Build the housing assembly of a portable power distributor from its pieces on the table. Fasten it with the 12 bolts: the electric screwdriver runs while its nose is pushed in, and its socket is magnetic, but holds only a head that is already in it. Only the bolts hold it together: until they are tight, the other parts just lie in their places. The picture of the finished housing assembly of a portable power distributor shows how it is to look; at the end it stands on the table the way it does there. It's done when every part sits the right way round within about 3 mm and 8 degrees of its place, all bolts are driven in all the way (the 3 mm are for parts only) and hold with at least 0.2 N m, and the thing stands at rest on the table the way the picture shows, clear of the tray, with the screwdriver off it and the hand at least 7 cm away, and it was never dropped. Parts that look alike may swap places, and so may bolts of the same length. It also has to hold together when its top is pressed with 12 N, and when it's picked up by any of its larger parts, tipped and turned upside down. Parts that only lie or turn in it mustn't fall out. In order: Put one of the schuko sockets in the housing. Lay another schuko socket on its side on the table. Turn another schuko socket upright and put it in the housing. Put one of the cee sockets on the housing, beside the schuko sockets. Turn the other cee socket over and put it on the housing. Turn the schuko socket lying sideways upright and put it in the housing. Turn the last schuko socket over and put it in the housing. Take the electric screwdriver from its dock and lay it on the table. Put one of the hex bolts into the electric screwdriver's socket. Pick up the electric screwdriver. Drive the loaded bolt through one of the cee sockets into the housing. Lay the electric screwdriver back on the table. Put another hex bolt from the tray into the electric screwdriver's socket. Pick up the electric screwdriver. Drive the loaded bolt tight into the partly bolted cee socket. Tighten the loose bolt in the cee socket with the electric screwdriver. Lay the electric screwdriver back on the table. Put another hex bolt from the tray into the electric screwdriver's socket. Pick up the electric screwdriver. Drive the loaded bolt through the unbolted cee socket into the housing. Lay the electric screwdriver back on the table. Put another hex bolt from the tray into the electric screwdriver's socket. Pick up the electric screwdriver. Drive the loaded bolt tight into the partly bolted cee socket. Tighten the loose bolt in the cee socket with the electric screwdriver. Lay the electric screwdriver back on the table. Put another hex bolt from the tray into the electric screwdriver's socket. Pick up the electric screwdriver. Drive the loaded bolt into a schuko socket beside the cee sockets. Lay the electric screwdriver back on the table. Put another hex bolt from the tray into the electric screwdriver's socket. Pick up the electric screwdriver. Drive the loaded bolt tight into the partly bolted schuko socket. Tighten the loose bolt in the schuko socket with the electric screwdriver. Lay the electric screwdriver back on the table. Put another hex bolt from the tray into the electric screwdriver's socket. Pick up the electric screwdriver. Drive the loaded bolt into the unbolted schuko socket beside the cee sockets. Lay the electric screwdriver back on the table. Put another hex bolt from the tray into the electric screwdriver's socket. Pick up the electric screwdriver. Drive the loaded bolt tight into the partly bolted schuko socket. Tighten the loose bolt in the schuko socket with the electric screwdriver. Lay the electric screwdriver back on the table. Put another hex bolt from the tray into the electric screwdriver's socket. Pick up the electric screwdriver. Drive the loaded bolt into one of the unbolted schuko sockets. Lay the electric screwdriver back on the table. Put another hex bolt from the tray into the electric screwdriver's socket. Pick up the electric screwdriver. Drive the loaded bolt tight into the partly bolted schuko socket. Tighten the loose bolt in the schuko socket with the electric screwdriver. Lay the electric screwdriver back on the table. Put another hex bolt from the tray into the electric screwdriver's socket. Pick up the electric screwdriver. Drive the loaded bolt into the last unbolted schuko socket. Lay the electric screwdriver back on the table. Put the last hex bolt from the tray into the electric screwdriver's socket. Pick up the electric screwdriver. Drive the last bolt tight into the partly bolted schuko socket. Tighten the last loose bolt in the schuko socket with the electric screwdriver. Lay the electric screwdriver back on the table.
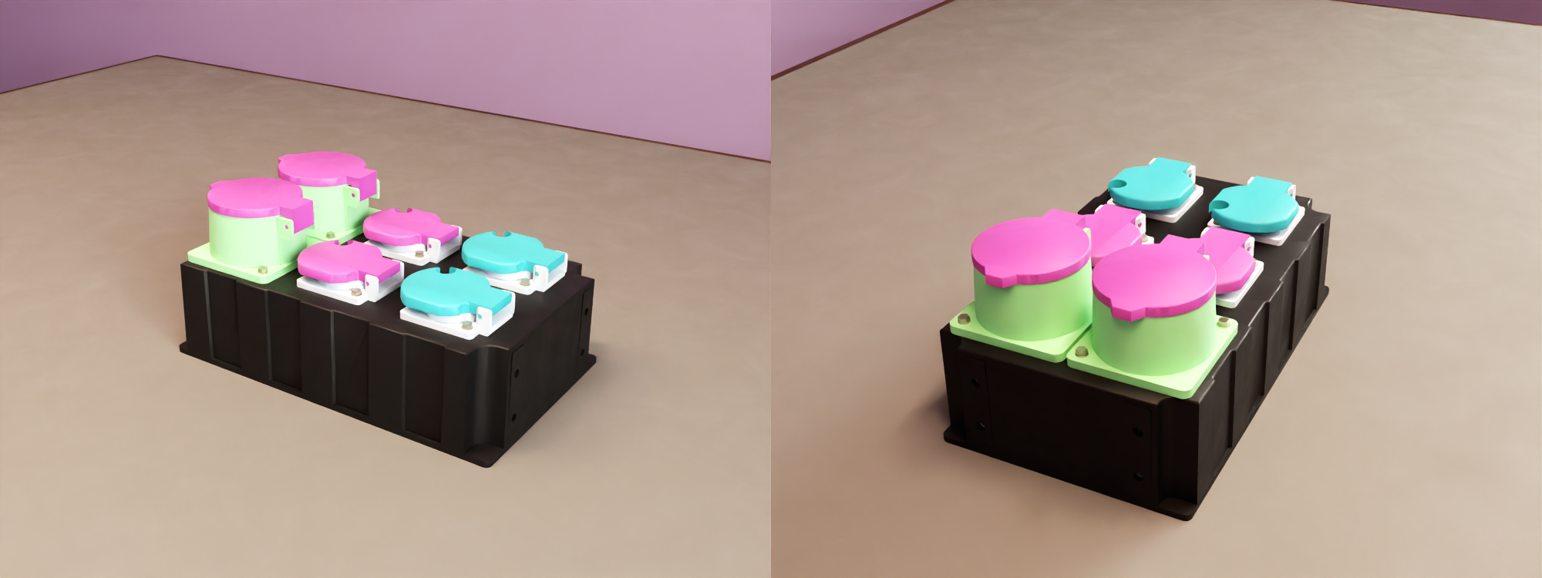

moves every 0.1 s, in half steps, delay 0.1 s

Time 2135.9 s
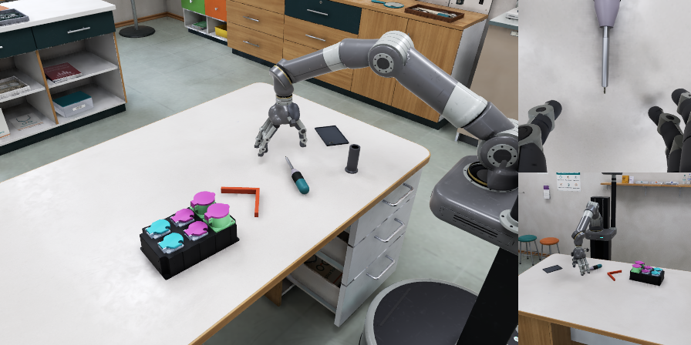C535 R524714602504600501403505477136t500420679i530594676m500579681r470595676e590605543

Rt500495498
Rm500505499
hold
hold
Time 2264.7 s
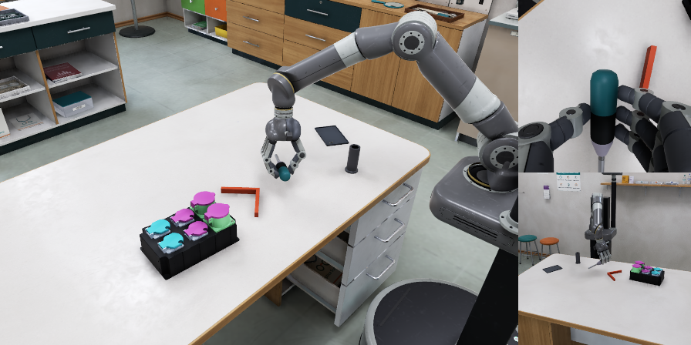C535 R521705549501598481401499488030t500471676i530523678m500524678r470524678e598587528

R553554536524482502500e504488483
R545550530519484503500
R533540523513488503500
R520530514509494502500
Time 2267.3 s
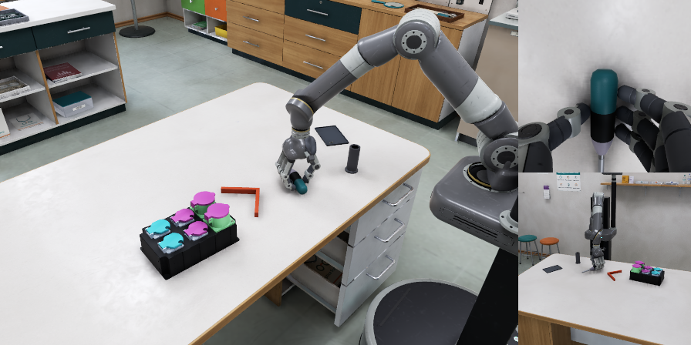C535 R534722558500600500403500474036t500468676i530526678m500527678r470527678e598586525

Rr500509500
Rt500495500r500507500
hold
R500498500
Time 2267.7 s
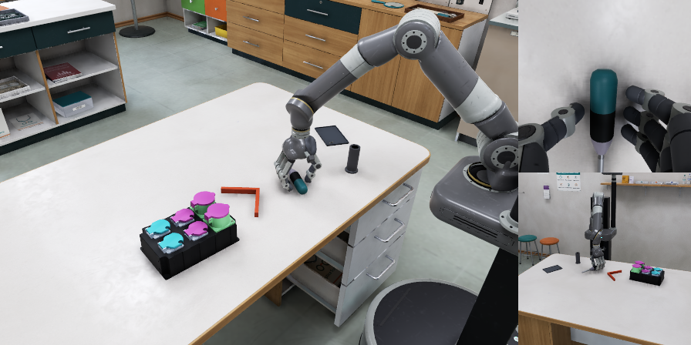C535 R534722558500600500403500474054t500460676i530537678m500537678r470537678e598586525

R500478500
R502452501
R502438501
R502440501
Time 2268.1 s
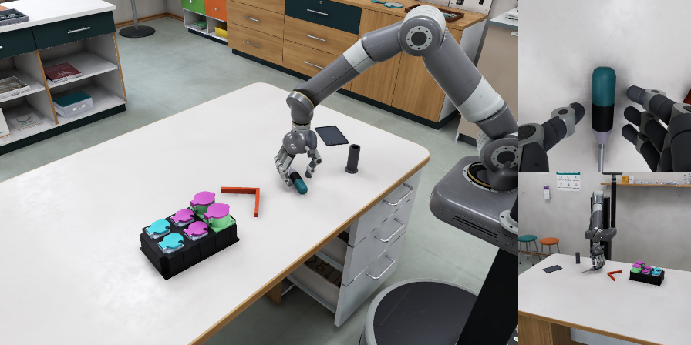C535 R534715558500600500403500474054t500460676i530538678m500537678r470537678e601583524

R499462502
R499486502
hold
hold
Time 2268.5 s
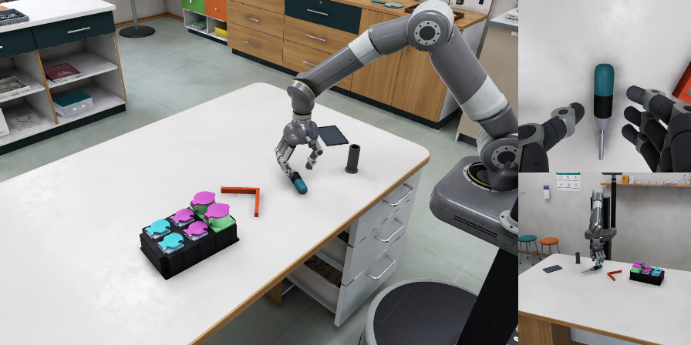C535 R534708558500600500403500474054t500460676i530538678m500537678r470537678e604580523

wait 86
Rr500501500
Rt500494502i500511502m500507502r500511502
Rt500477505i500531502m500523504r500531503
Rt500461503i500557496m500540502r500557496
Rt500458499i500569482m500542499r500569482
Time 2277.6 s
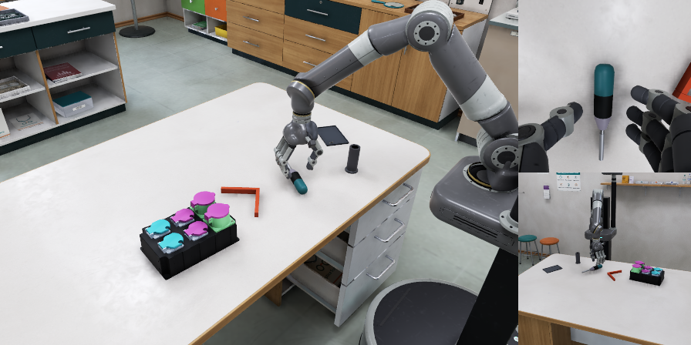C535 R534708558500600500403500474069t500453678i530550681m500546680r470550681e604580523

Rt500467495i500547483m500531496r500546483
Ri500530481r500523487
Ri500513490r500514489
Rt500495498i500509493r500511491
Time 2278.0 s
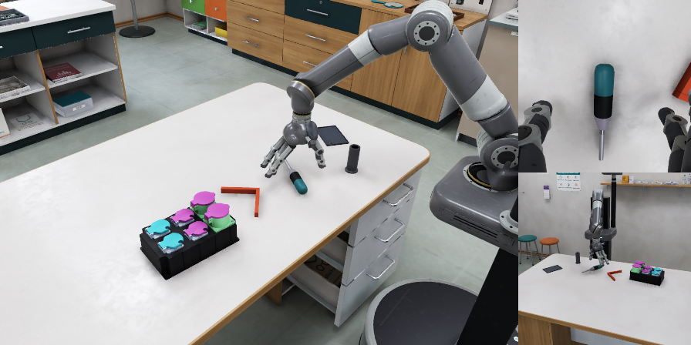C535 R534708558500600500403500474152t500412677i530616664m500589679r470614666e604580523

Rt500497499
hold
Ri500501499
Rt500503500m500498500
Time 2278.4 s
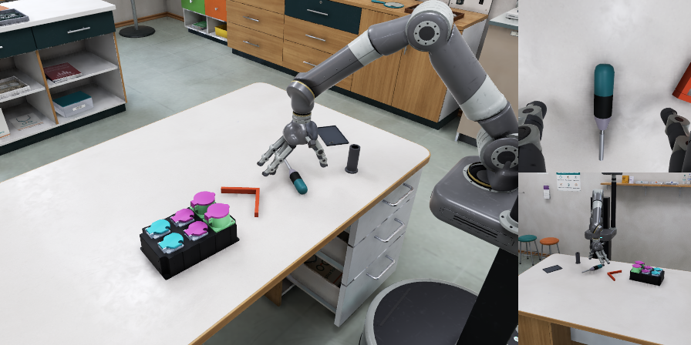C535 R534708558500600500403500474152t500407676i530623658m500590678r470625657e604580523

R505500507500496500500t500512500m500490500
R511502517500492500500t500512500m500489500
R521504534500486503500t500511499m500490499
R530504551499478504500t500508499m500490499
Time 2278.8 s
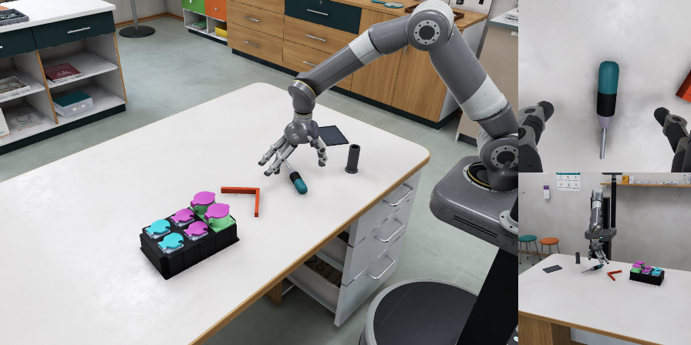C535 R535709561500600500405500469138t500418676i530623658m500579679r470625657e605580524

R539504569497472503500t500507500m500489500
R546506583497468503500t500506500m500488500
R547508587497466503500t500506500m500488500e523502551
R550510586497464503500t500507500m500489500
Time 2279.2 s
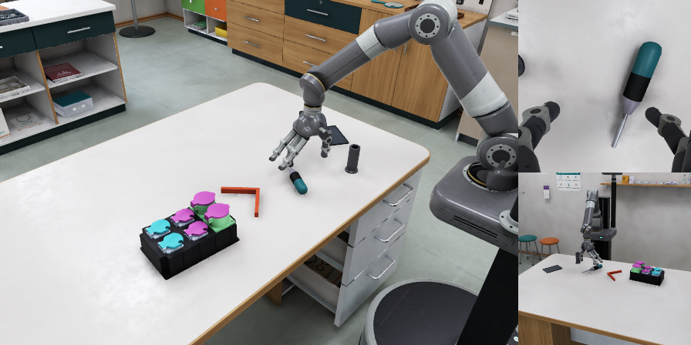C535 R544710577498600498414497449116t500427676i530623658m500566678r470625657e609579534

R550510586499464504500t500508500m500488500
R550508589497466503500t500508500m500488500
R549506588497466503500t500509500m500488498
R547506584497464503500t500509500m500488492
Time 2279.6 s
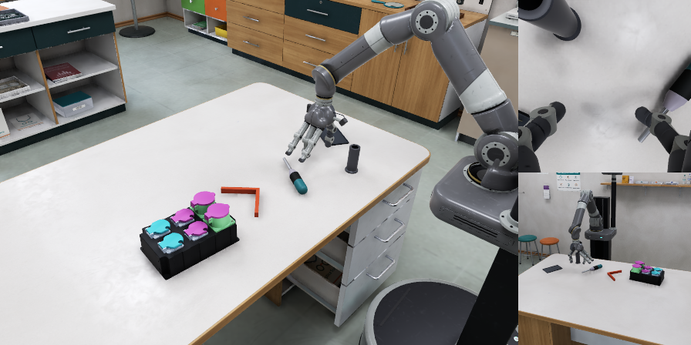C535 R556712598496600495434493425090t500436676i530623658m500549678r470625657e617582549

R548508582497464503500t500509500m500488487
R550508584497466503500t500510500m500488485
R550512586496466502500t500510500m500489490
R549512588496468502500t500510497m500490495
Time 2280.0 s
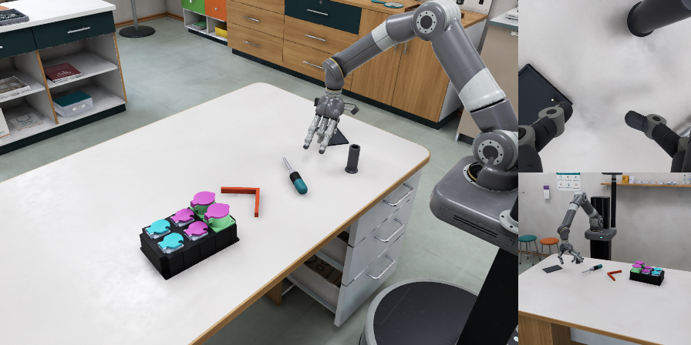C535 R566714614496600491454490412066t500445676i530623658m500535663r470625657e622586559

R541516576496472502500t500512490m500491498e516538547
R529522556499478502500t500512485m500487499
R517524533500486500500t500512485m500489500
R509524518500494500500t500510490m500495500
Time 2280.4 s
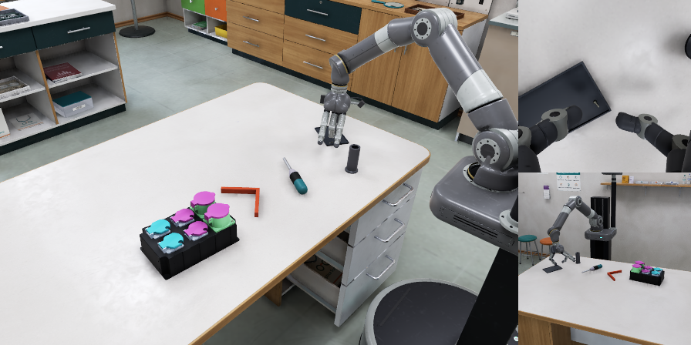C535 R574718629497599488472487405038t500461665i530623658m500522660r470625657e625594570

R505520507t500508495m500496500
R502514501t500506499
Rt500505501
R500502500t500507501
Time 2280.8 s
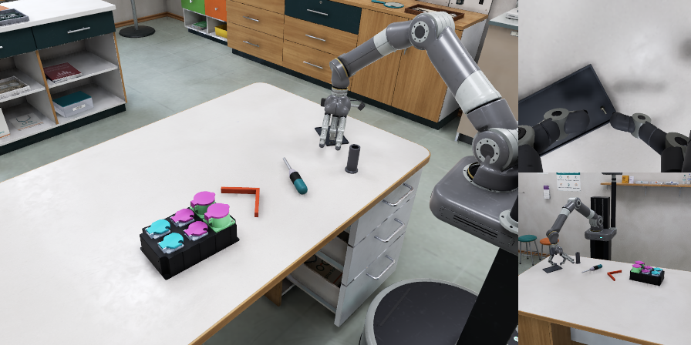C535 R575722631497599488474487404022t500471658i530623658m500516660r470625657e625598573

Rt500507500
Rt500506500
Rt500505500
Rt500505500
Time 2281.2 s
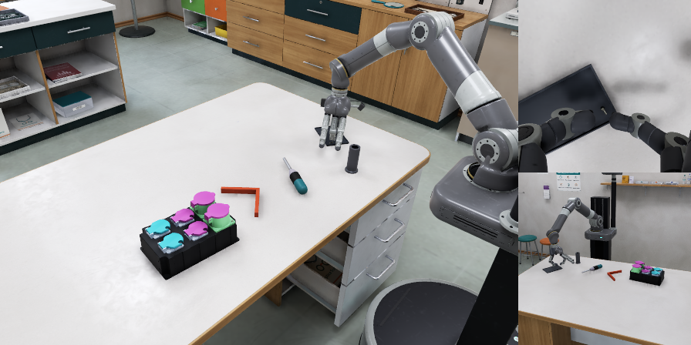C535 R575722631497599488474487404016t500477658i530623658m500516660r470625657e625598573

Rt500501499m500498499r500500501
Rt500503498i500499501m500494497r500496504
Rt500505497i500495504m500490495r500493506
Ri500491507r500491508
